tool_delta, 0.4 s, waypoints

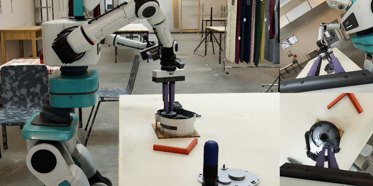R 118 426 1662, 1 100 -1, -93 0 -37, 12. L 73 228 1927, 4 -1 -100, -94 34 -4, 40. Base. Camera 519, 0 21 98, 100 1 0

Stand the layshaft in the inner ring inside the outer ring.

R500500498499500500515 L500500500 B500500500
